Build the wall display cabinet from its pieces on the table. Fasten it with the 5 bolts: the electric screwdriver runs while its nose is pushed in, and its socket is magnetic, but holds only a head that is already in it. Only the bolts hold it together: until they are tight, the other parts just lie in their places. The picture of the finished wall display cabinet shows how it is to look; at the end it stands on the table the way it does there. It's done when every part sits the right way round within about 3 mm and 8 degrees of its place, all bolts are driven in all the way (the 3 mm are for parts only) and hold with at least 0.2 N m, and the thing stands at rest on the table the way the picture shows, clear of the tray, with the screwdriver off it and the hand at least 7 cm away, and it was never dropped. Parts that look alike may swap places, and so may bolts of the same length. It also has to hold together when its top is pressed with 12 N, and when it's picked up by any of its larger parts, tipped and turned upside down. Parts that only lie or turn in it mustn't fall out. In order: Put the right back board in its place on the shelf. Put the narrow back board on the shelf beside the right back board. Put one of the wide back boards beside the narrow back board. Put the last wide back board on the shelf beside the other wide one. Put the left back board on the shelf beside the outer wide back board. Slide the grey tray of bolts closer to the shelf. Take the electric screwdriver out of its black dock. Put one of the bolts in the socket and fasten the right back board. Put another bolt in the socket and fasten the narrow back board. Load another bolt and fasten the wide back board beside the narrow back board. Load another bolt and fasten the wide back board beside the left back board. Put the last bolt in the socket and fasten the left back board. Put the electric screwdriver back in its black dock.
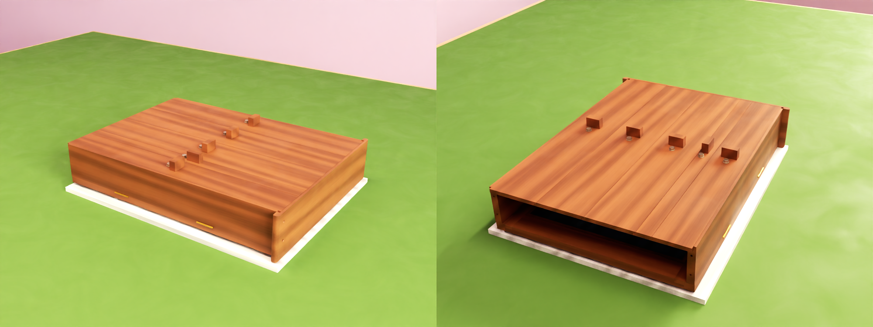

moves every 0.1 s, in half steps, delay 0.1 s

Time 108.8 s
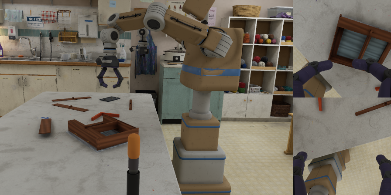C513 R495548669500600500531500595126t500425646i500574646e517473715 L459558545501600494413504548032t500525631i500476631e510478531

hold
hold
hold
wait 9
R502498500500502500500t500503500i500498500
R499504508500512500500t500507502i500490503e502498502
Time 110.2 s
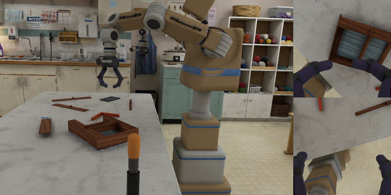C513 R495548668500600500531500595126t500425646i500574646e517473715 L459558545501600494413504548032t500525631i500476631e510478530

R495512517500522500500t500515504i500477505e507496505
R490520530500536500500t500524505i500462505e512496510
R490528540500548500500t500526503i500461501e515498516
R487532547500554502500t500523500i500465497e515500518
R485530547500554502500t500516497i500478494
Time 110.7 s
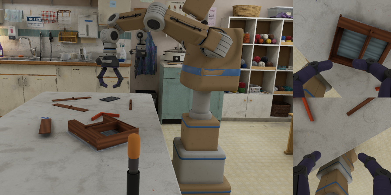C513 R492553675501600500558500581062t500454651i500533651e520472718 L459558545501600495413504548032t500525631i500476631e510478530

R485528549500554500500t500518493i500483491e505518519
R487528549500552500500t500511494i500495494
R487526545502552502500t500512494i500493494
R487528545502554502500t500486496i500526498
R486528543500554502500t500486500i500515491
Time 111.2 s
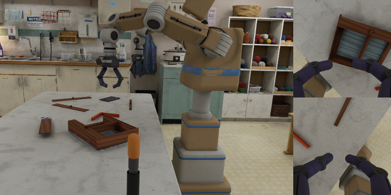C513 R487562688501600500590500544020t500476643i500513642e522477724 L459558545501600494413504548032t500525631i500476631e510478530

R486530543500554500500t500495494i500511489
R486530543502554500500t500501490i500507493
R484530543502554502500t500500493i500504495
R484528543500552502500t500503492i500502498
R485528545500552502500t500505501i500489496
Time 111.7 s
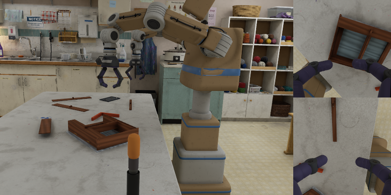C513 R481571699500600500600500496049t500466635i500531631e523484728 L459558545501600494413504548032t500525631i500476631e510478530

R485530547500554502500t500507504i500480493e496518503
R487530545502554500500t500512502i500473488
R487530547502554500500t500517492i500476487
R487530549500554502500t500500493i500512506
R485528549500554502500t500494496
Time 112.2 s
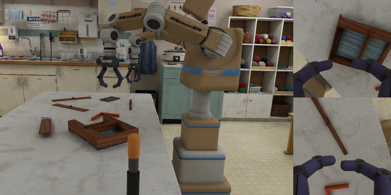C513 R476580712501600500586499449003t500483631i500503619e523490730 L459558545501600495413504548032t500525631i500476631e510478530

R482526543502552502500
R484530541502552502500
R488532540500554502500
R489534536500554502500
R490538530502552500500
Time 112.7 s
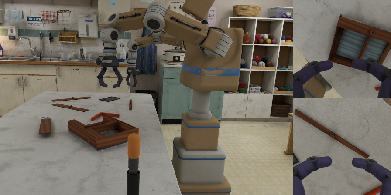C513 R470589725500600499551499414034t500474630i500525631e521497730 L459558545501600494413504548032t500525631i500476631e510478530

R491544524502552500500
R493546517500552502500
R496540511500544502500
R499530506500532502500
R502514502
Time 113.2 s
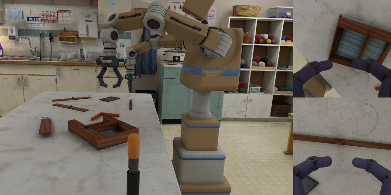C513 R467601731501600499509499400034t500474630i500525631e518506727 L459558545501600494413504548032t500525631i500476631e510478530

R504502499502504502500
hold
R502494498500500500500
hold
R504496497
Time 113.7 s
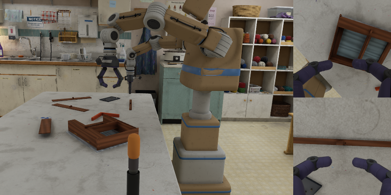C513 R467602732500600500505500400034t500474630i500525631e517507727 L459557545501600494413504548032t500525631i500476631e510478530

hold
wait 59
R504506499
R505528503
R505548507
R507554509500500502500
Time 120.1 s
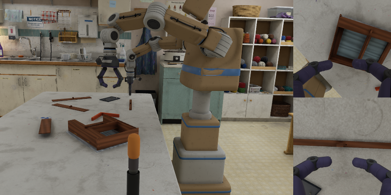C513 R468606733500600500505500400034t500474630i500525631e517509726 L459558545501600494413504548032t500525631i500476631e510478530

R509548507
R509540503
R508534501498500502500
R508526499
R506518497
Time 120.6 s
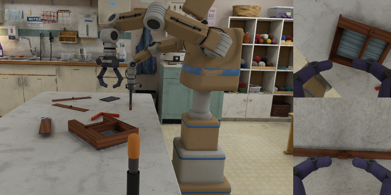C513 R469618734499600499505499400034t500474630i500525631e516518723 L459558545501600494413504548032t500525631i500476631e510478530

R503516495
R501510496
R502504498
hold
hold
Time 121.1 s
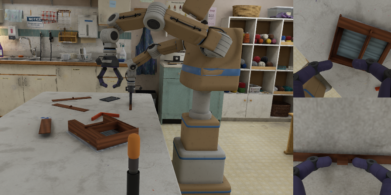C513 R469623734499600499505499400034t500474630i500525631e515522721 L459558545501600494413504548032t500525631i500476631e510478530

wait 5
Rt500506500i500495500
hold
Rt500505500i500495500
Ri500495500
Rt500501500i500495500
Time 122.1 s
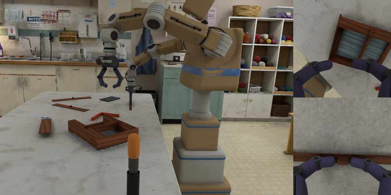C513 R469623734499600499505499400023t500480630i500520631e515522721 L459558545501600494413504548032t500525631i500476631e510478530

Rt500497500i500495500
Ri500495500
Ri500495500
Ri500495500
Ri500495500
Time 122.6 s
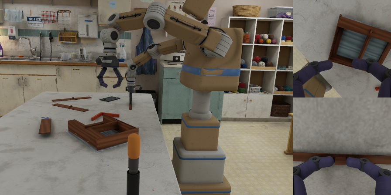C513 R469623734499600499505499400019t500478630i500514631e515522721 L459558545501600494413504548032t500525631i500476631e510478530

Ri500495500
Ri500495500
Rt500506498i500496497
Rt500513495i500487491
Rt500519491i500479483
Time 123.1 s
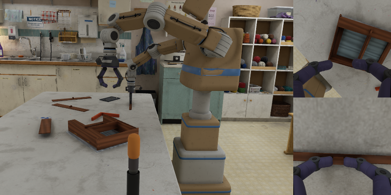C513 R469623734499600499505499400014t500479630i500509631e515522721 L459558545501600494413504548032t500525631i500476631e510478530

Rt500518490i500476481
Rt500519489i500474479
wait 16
R504486497
R504474497
R505458495i500473479
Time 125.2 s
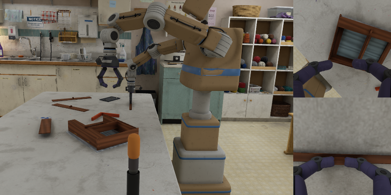C513 R469622734499600499505499400012t500481630i500510631e515521722 L459558545501600494413504548032t500525631i500476631e510478530

R507442493
R506436489500492500500
R504438489500484500500
R504442487500474500500
R504446485500462498500
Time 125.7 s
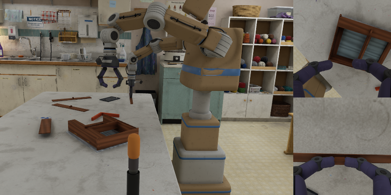C513 R469609733498600499511499401012t500481630i500510631e519511728 L459557545501600494413504548032t500525631i500476631e510478530

R504448485500452498500
R502448486500448500500
R503452481502446500500
R502458473502444500500
R503466465500442500500
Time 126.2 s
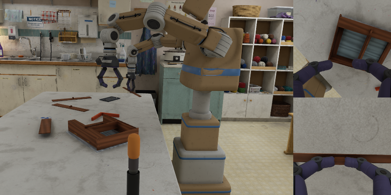C513 R469596728499600499551500414012t500481630i500510631e521503730 L459558545501600494413504548032t500525631i500476631e510478530

R503476457500444500500
R503484451500444500500
R504490447500444500500
R506492446500444500500
R506490446500444500500
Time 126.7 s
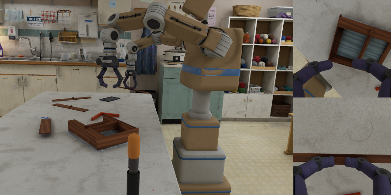C513 R470591716499600499587500451012t500481630i500510631e519498728 L459558545501600494413504548032t500525631i500476631e510478530

R504490447500444500500
R502490447500444500500
R502490447500446500500i500473478
R506492444500444500500e483504482
R508492446500444500500
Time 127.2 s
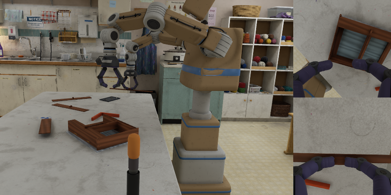C513 R472589703500600499600500501012t500481630i500510631e516495724 L459558545501600494413504548032t500525631i500476631e510478530

R508492446500444500500
R504488445500444500500
R502490447500444500500
R504490447498444500500
R506490448498444500500
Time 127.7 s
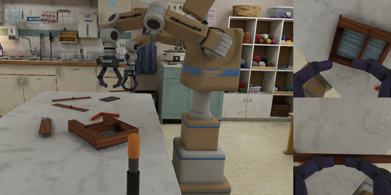C513 R473588689500600500586500551012t500481630i500510631e511494718 L459557545501600494413504548032t500525631i500476631e510478530

R504490449500444500500
R504490447500444500500
R506488446500444500500
R508488446500444502500
R508490446500446502500
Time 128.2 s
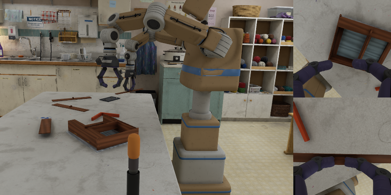C513 R475586676501600499549500587012t500481630i500510631e507492710 L459558545501600494413504548032t500525631i500476631e510478530

R508490446500444500500e481486454
R506490446500444500500
R504492447500444500500
R506494461500456500500
R502492475500472500500
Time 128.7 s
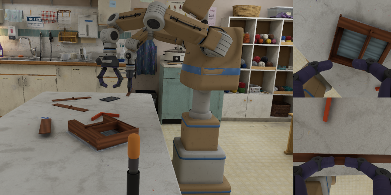C513 R476584663500600500499500600012t500481630i500510631e503488700 L459558545501600494413504548032t500525631i500476631e510478530

R502494486498482500500
R502496490498490500500
R505496491500494500500
R503496493500496500500
hold
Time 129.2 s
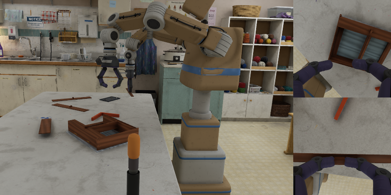C513 R476583659500600500483500598012t500481630i500510631e502487696 L459558545501600494413504548032t500525631i500476631e510478530

hold
hold
hold
hold
hold
hold
hold
hold
hold
hold
Rt500518490
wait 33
L516492496
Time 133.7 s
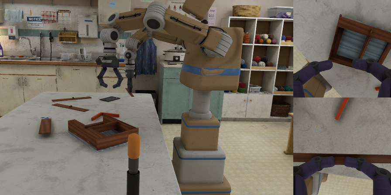C513 R476583659500600500482500598012t500481630i500510631e502487696 L459558545501600495413504548032t500525631i500476631e510478530

L533482493e514478474
L553482488
L566488484e528468443
L552494486
L527496492
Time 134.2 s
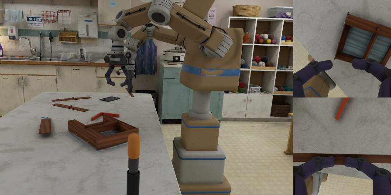C513 R476583659500600500482500598012t500481630i500510631e502488697 L469555543500600494413503548032t500525631i500476631e515472520

L508498499
hold
hold
hold
hold
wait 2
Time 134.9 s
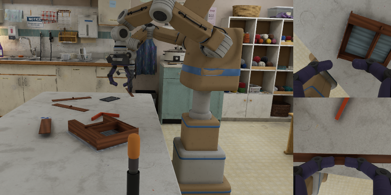C513 R476583659500600500482500598012t500481630i500510631e502488696 L471555542501600495412504548032t500525631i500476631e516470517

B501501503
B504503513
B509507528
R501498496502498500500 B514510542
Ri500473477 B517513554
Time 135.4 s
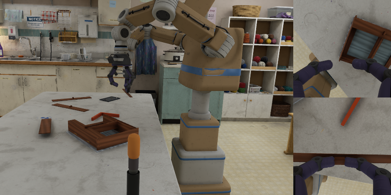C513 R471583651500600499476501597012t500481630i500510631e496488691 L472555535501600494410504543032t500525631i500476631e518470513

R502496498 B520517564
B522519571
B523519575
B523519576
B522518570
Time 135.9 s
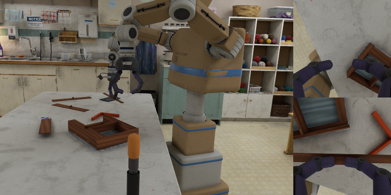C513 R453583612501600501453500588012t500481630i500510631e469487659 L483555500503600495402504520032t500525631i500476631e532470492

B521517564
B517514554
B513511542
B509507527
B504503513
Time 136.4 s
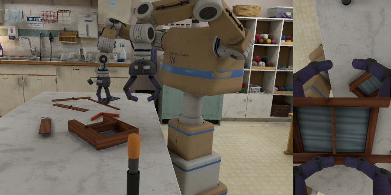C513 R446583578500600501436500577012t500481630i500510631e452487626 L498555474504600496400504500032t500525631i500476631e549470475

hold
hold
hold
hold
hold
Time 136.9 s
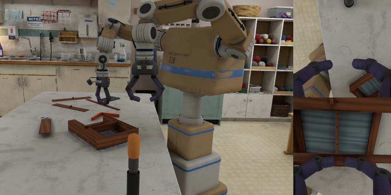C513 R446583577500600500435500576012t500481630i500510631e450487622 L499555473504600496400504499032t500525631i500476631e551470474

hold
hold
hold
hold
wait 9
R502498498
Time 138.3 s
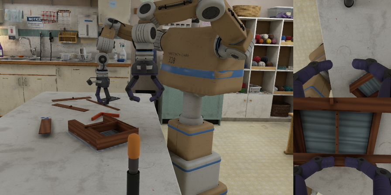C513 R446583577500600501435500576012t500481630i500510631e450487622 L499555473504600496400504499032t500525631i500476631e551470474

R490512473
R475528445502500502500
R467536430503500504500
R467534430503498504500
R475538443503498504500e529556425
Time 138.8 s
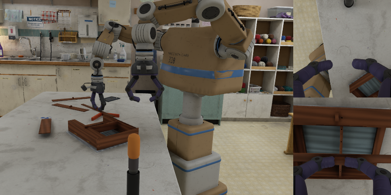C513 R440589566500600502435498576012t500481630i500510631e453492611 L499555473504600496400504499032t500525631i500476631e551470474

R483542456 Le494504503
R492538475
R496530486499500504500
R501526496
R500514500e505528493
